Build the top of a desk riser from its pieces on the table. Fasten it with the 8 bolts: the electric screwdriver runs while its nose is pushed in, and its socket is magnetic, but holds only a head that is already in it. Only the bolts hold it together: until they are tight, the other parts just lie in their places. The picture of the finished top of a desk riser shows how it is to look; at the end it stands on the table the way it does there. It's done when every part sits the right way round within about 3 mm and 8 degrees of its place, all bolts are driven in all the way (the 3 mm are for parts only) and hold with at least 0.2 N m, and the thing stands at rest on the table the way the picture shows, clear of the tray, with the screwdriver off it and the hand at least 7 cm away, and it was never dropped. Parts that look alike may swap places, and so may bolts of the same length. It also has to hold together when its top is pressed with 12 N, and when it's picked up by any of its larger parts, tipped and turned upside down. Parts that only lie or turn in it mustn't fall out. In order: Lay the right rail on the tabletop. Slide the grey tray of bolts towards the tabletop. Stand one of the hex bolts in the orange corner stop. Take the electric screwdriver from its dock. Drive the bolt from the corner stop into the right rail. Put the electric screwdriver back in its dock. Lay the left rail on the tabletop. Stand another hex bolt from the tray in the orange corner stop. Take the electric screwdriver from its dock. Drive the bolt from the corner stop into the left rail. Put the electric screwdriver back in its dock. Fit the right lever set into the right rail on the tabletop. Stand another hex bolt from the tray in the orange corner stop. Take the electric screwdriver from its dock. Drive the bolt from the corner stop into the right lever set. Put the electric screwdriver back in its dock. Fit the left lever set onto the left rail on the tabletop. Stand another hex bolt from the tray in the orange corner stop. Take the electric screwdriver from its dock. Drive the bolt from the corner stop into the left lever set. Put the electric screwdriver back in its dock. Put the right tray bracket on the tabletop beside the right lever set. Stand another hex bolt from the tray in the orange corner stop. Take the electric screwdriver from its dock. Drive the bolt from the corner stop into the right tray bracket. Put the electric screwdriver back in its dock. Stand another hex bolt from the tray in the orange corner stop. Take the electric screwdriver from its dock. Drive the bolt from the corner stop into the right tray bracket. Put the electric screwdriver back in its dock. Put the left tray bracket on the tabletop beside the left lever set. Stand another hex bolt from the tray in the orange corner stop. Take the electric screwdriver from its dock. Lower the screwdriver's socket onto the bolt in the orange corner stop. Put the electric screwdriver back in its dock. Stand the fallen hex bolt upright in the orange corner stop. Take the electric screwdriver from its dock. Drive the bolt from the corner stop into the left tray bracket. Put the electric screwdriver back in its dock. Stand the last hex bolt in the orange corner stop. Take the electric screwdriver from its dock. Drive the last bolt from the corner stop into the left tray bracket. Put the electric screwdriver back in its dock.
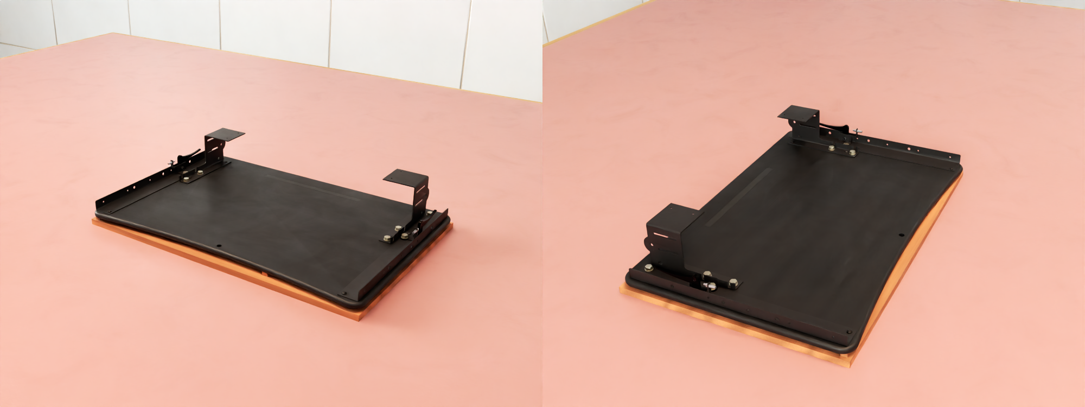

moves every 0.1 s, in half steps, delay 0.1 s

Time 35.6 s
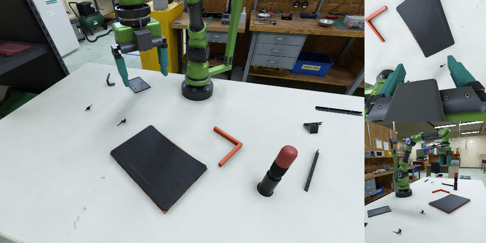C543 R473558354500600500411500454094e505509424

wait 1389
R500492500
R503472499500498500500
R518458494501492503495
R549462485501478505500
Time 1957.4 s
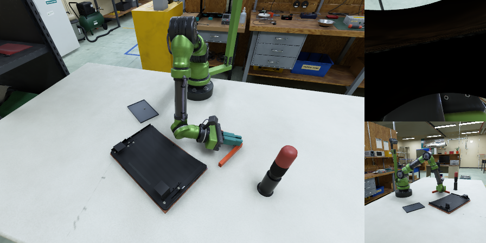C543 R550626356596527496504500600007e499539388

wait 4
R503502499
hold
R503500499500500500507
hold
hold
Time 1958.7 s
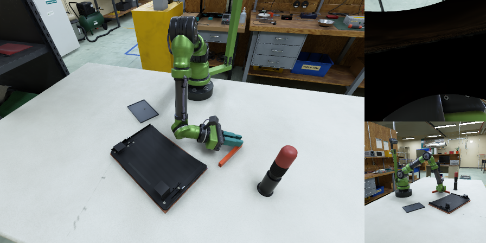C543 R550626356596527496504500600014e499539388

R497488501
R488482500500500500504
R474482501
R464484502500500500504
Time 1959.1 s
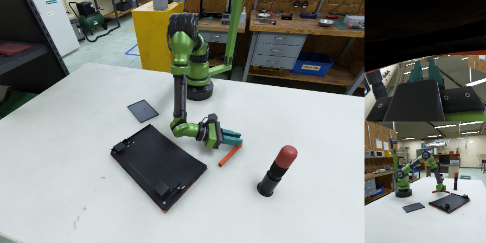C543 R548624356596527496504500600018e499538389

R461486502
R467488501
R474490501
R486494501
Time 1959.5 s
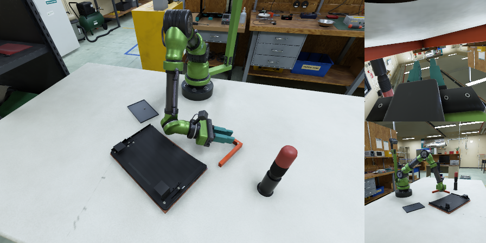C543 R540621356596527496504500600022e495536392

hold
R498500499500500500504
R500500500
hold
hold
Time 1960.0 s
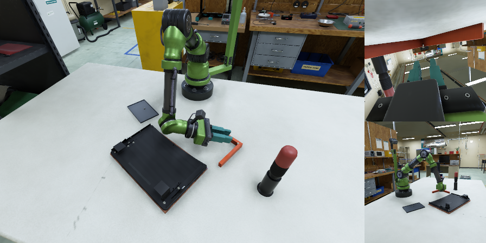C543 R539620356596527496504500600022e494535392

R500500500500500500497
hold
hold
hold
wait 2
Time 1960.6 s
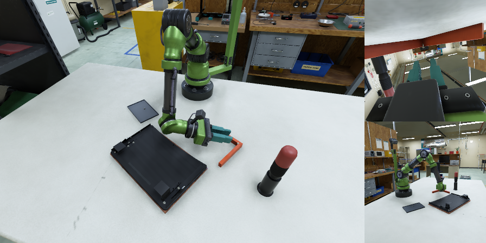C543 R539620356596527496504500600023e494535392

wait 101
R500498500500500500505
R503482495494498506500
R507462488486494512508
R511444478473488521500
R514432469462484531506
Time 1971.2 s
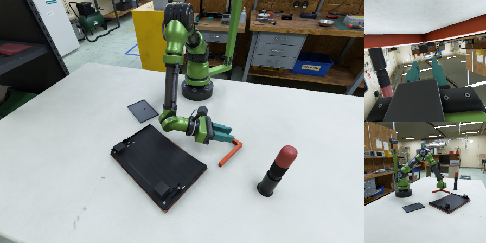C543 R540616355595531497502506600031e497531395

R518426459457482537500
R518426455457480537508
R518432455457476537500
R520438456457474537507
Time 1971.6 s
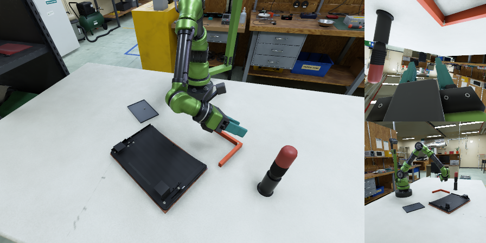C543 R543601347584553496483534592045e507518406

R523446455458474538500
R523454455463472538507
R523460455464468539500
R522462457465466538507
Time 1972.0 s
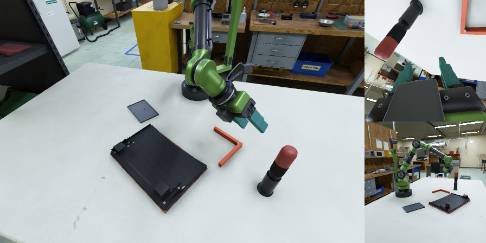C543 R548588337567574492452551572059e514514412

R520464459467464539500
R518468459471464541504
R519474458475462541500
R522482457478460540500
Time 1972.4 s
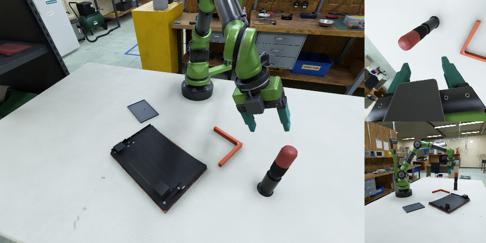C543 R553580327545589487421546542070e520514411

R520488459480460541500
R518492459480460541500
R518496459482460541500
R517502461486464538500
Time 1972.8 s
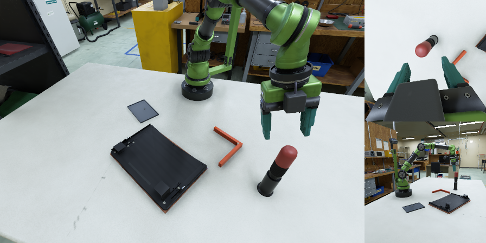C543 R557577318520596482403521508070e528520404

R511512474489476526500
R504522486494486513500
R501518494
hold
